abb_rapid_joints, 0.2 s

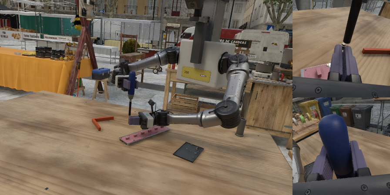R joints 64 36 -70 93 -31 22 -79, 600 -21 280, 27 96 1, 96 -27 0, 31. L joints 58 22 -96 93 -44 -53 -71, 591 -21 94, 90 -43 0, -43 -90 0, 3. Torso joints 295. Base. Camera 1240 689 501, -69 -66 -28, -71 70 9
T_ROB_R: MoveAbsJ [64.1,35.6,-70.2,92.9,-30.9,22.1,-78.7], vmax, fine, tool0;
T_ROB_R: g_MoveTo 31.4;
T_ROB_L: MoveAbsJ [57.6,22.4,-96.4,93.3,-44.1,-53.2,-70.6], vmax, fine, tool0;
T_ROB_L: g_MoveTo 2.7;
Set_torso [294.5];
Set_base [0.0,0.0,0.0];

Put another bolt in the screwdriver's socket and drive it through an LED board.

T_ROB_R: MoveAbsJ [63.7,35.1,-69.8,91.9,-30.9,22.7,-79.2], vmax, fine, tool0;
T_ROB_R: g_MoveTo 0.2;
T_ROB_L: MoveAbsJ [57.6,22.4,-96.4,93.2,-44.1,-53.2,-70.5], vmax, fine, tool0;
T_ROB_L: g_MoveTo 5.4;
